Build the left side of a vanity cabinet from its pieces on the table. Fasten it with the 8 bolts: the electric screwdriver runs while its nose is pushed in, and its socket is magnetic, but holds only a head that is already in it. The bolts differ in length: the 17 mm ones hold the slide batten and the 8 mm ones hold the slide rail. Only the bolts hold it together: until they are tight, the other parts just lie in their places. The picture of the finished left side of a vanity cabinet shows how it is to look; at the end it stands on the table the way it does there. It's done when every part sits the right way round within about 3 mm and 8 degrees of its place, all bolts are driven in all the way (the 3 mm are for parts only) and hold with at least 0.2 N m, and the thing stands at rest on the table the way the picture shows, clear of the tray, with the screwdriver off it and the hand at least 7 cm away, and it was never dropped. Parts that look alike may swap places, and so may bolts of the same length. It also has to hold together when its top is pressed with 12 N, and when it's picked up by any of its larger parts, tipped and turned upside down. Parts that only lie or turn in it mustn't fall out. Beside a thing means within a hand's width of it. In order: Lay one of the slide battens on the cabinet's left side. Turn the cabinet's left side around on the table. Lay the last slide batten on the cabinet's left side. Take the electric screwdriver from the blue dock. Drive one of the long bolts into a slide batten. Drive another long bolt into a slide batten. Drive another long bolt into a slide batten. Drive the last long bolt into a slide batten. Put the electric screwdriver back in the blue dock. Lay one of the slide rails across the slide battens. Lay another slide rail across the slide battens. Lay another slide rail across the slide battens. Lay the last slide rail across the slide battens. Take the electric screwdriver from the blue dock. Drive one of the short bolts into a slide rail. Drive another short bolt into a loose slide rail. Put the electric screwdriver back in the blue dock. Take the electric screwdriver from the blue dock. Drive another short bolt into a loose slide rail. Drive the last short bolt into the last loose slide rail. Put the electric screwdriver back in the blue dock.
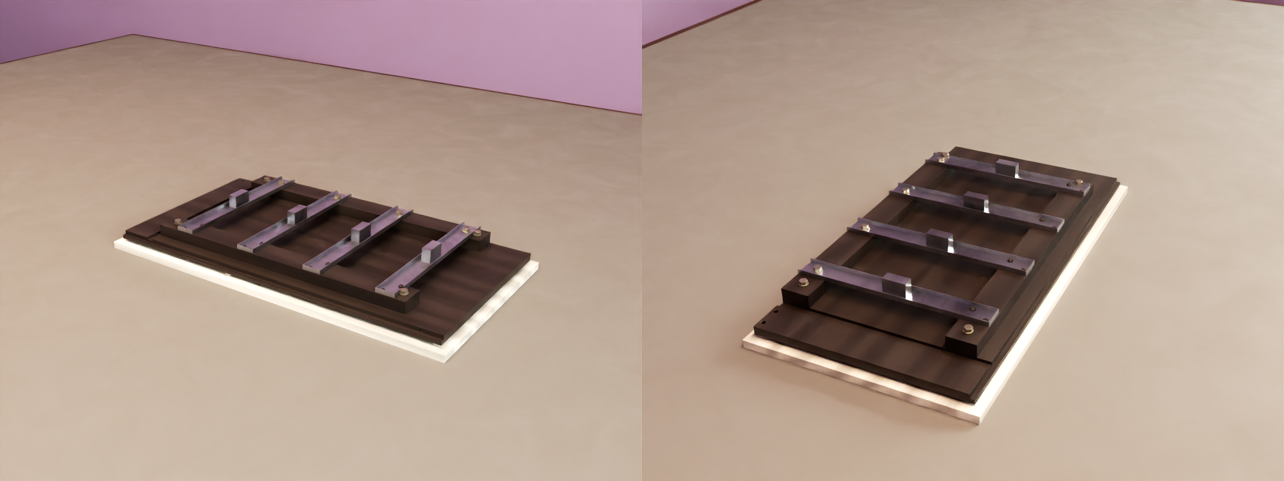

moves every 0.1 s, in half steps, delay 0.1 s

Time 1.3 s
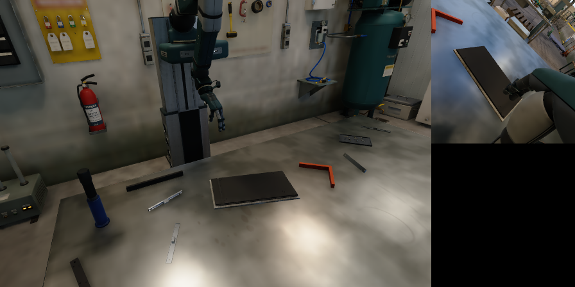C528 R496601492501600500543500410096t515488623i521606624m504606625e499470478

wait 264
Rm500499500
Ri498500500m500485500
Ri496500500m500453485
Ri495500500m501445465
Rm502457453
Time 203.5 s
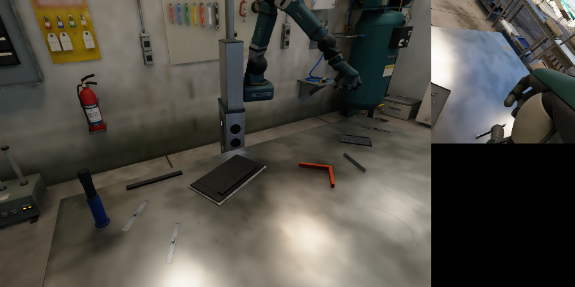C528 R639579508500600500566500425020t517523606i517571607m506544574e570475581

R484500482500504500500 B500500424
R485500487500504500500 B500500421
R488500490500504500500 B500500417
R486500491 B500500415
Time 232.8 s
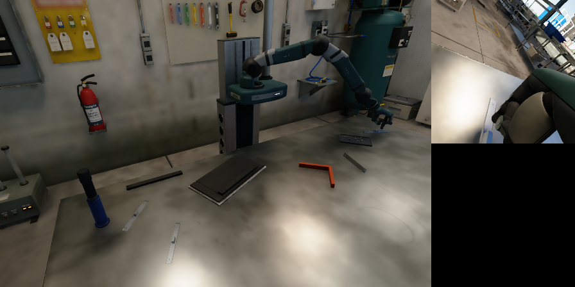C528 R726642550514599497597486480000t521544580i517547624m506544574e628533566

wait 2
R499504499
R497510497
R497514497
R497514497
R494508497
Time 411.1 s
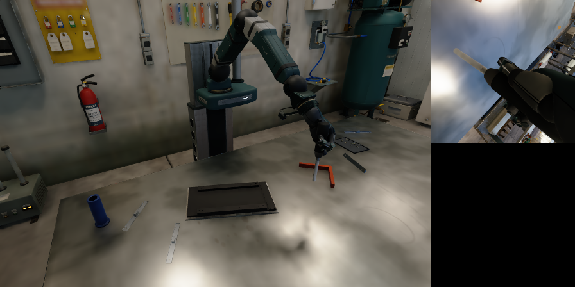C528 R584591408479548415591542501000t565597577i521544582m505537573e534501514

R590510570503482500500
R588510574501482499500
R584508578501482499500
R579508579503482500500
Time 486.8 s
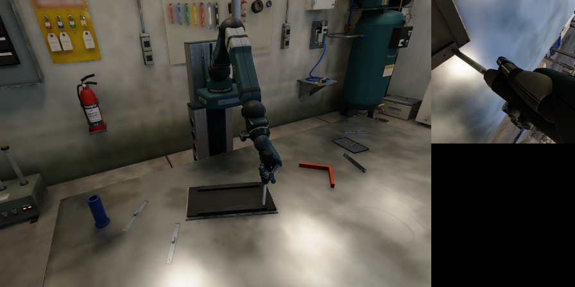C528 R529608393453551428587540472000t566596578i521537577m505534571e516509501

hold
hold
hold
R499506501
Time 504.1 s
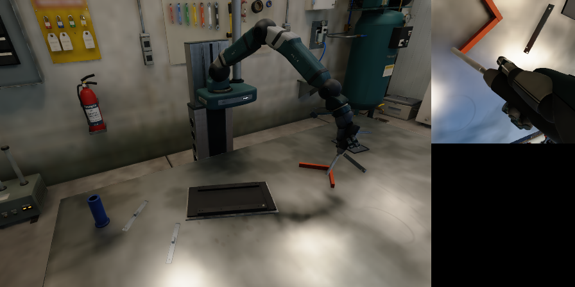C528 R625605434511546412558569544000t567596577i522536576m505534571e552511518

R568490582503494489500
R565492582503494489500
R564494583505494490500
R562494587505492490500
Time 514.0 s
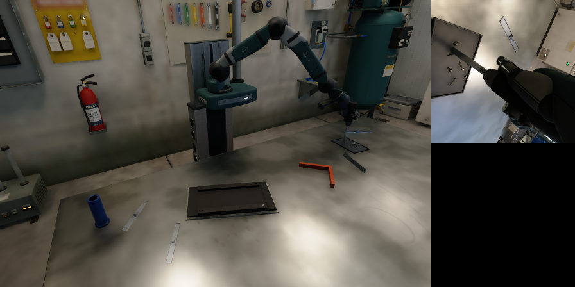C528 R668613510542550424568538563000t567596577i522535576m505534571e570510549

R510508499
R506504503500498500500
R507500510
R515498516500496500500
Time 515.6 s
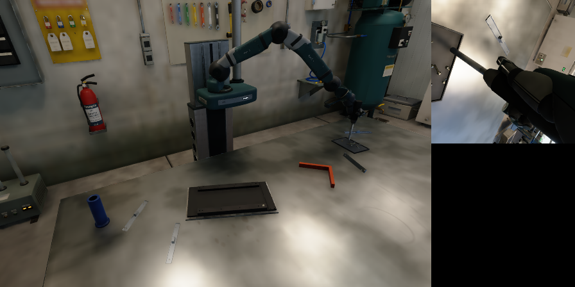C528 R678614516545550426564538566000t567596577i522535576m505534571e573514552

R488486517500498500500
R479494528500496500500
R476498530
R479502525501498501500
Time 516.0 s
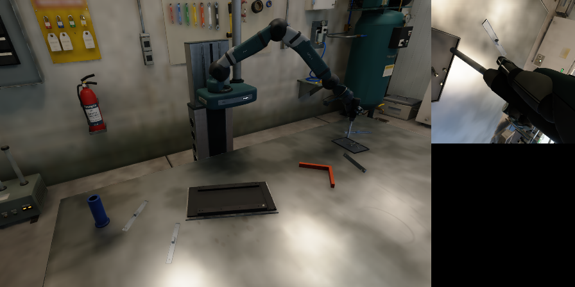C528 R674612521547550427563538567000t567596577i522535575m505534571e571510553

R488500514
R496500507
hold
hold
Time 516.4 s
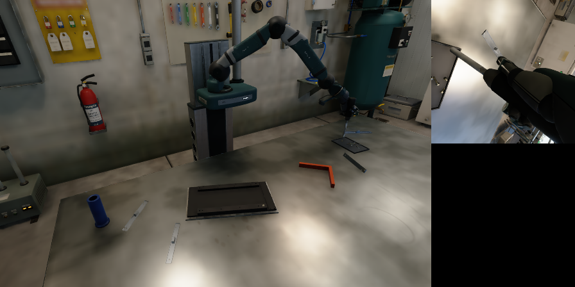C528 R673612523547550428563538568000t567596577i522535575m505534571e571509554

hold
R499498501500500500500
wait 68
R502498496
R509498475500504500500
R516496452500508500500
R519496436501510501500
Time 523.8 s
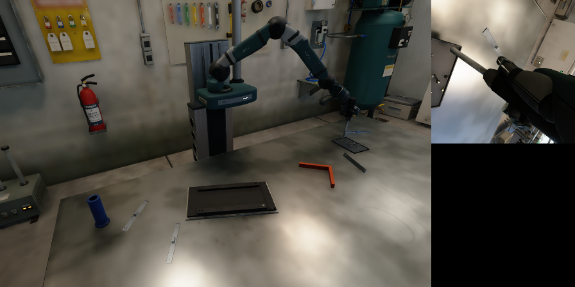C528 R675612517546550426564538566000t567596577i522535575m505534571e572511552

R519494433500510500500
R518498443500508500500
R513500458500506500500
R506506478
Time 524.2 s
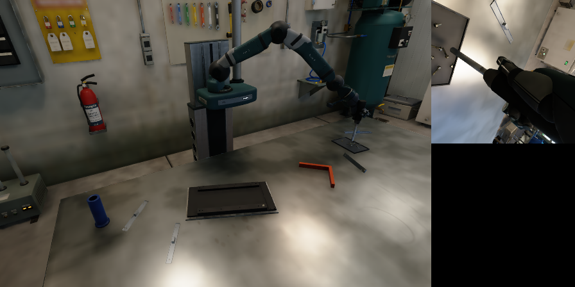C528 R678612505541550424568539562000t567596577i522535575m505534571e573516547

R499508493
R497510500
R497506503
R494502508
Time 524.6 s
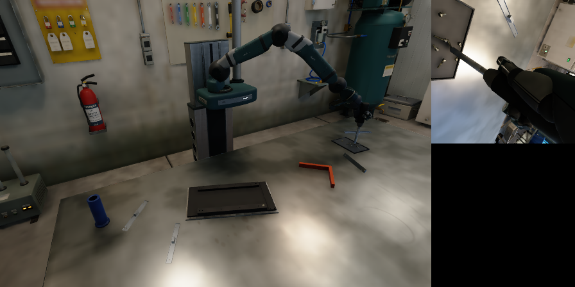C528 R678613504541550424568539562000t567596577i522535575m505534571e574517546

R490500515
R488498522500498500500
R488498522500498500500
R488498519500498500500
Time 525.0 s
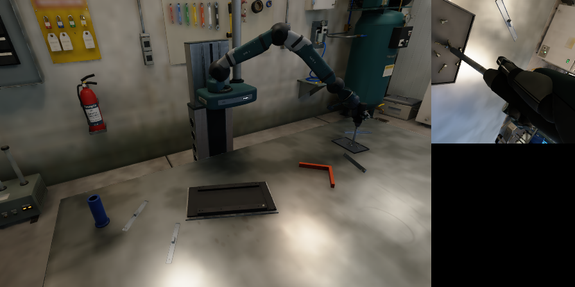C528 R676614507542550424568538563000t567596577i522535575m505534571e573515548

R491498514
R495498510
R497500508501500501500
R497498508
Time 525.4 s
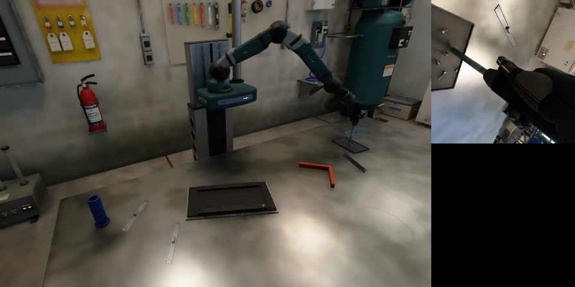C528 R675614509543550424567538563000t567596577i522535575m505534571e572514549

hold
R498494504
R500492503500500500500
R497486503
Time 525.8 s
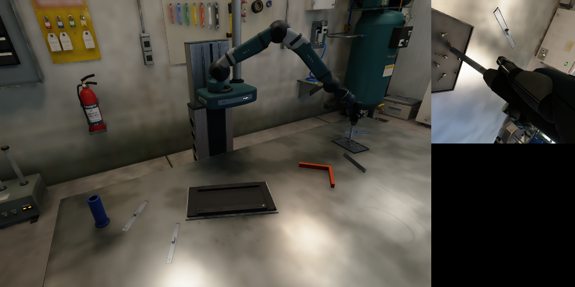C528 R674613510543550425567538564000t567596577i522535575m505534571e572513549

R496484507
R488486517501498501500
R482492525501496501500
R479496528
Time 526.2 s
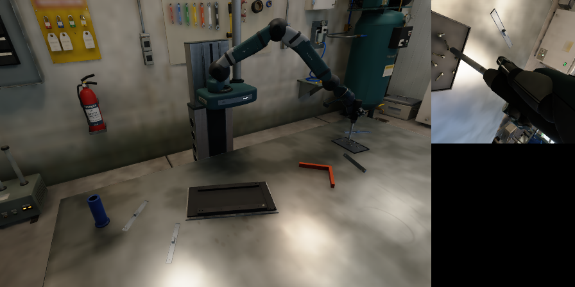C528 R672611513544550425566539564000t567596577i522535575m505534571e570510550

R481500523500498500500
R487500515
hold
hold
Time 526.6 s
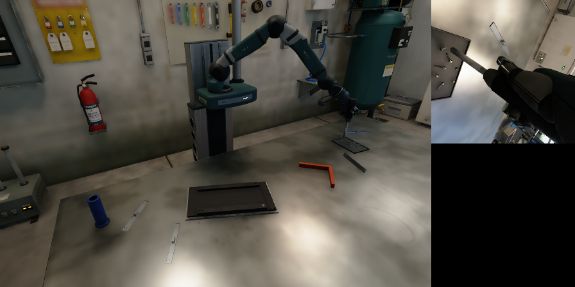C528 R670611516545550426565538565000t567596577i522535575m505534571e569508552

hold
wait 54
R507500493
R518502481501502501500
R524504473501504501500
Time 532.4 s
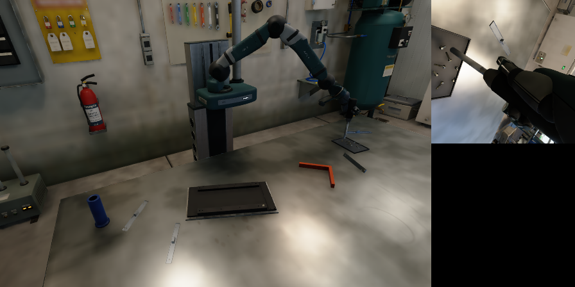C528 R671611514544550425566539565000t567596577i522535575m505534571e570510551

R521504475
R513506485501502499500
R506508495
R501510499
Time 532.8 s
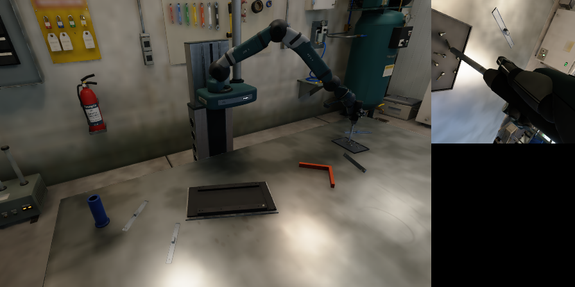C528 R674613510543550425567538563000t567596577i522535575m505534571e572513549

R500506503
R503504506
R508502512500498500500
R512502516500496500500
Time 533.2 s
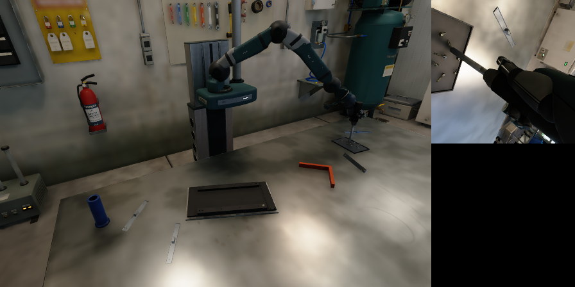C528 R676614511544550425567538564000t567596577i522535575m505534571e573514549

R514502517
R511502515501498501500
R510502510500498500500
R508502509
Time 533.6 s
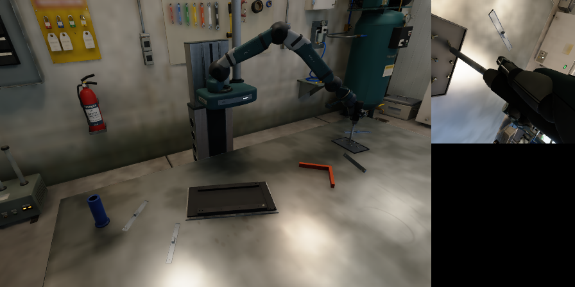C528 R678614514544550426565539565000t567596577i521535575m505534571e574515550

R507502507
hold
R501502501
R501496501
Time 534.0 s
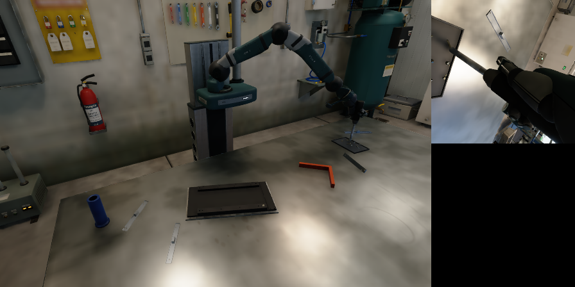C528 R679614515545550426565539566000t567596577i521535575m505534571e574516551

R501488501
R493484507501500499500
R481486518500498500500
R475494526500496500500
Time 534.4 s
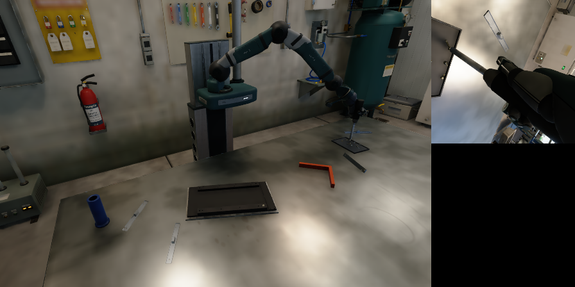C528 R677612517546550427564539566000t567596577i521535575m505534571e573513552

R478500526
R484500518
hold
R498498504500500500500
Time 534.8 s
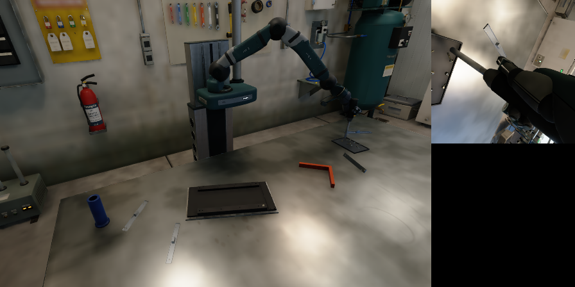C528 R674612520547550427564538567000t567596577i521535575m505534571e571511553

hold
hold
hold
R499498501501500501500
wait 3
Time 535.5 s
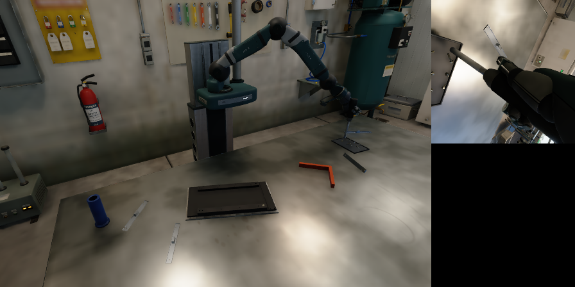C528 R674612520547550427564538567000t567596577i521535575m505534571e571511553

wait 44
R503498500
R516496493
R532494487
R530500488
R519508494
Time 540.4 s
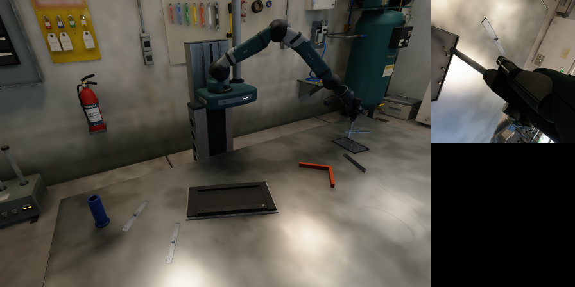C528 R679612517546550427564539567000t567596577i521535575m505534571e573514552

R507508499501500499500
R501508499
R497504494
R493504487500502500500
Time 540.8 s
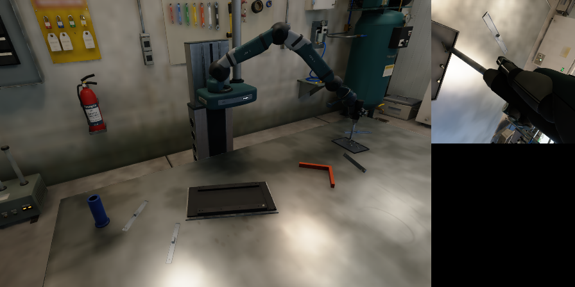C528 R680614516546550426564538566000t567596577i521535575m505534571e574516551

R488504484
R485504484501504501500
R484502485
R479500487
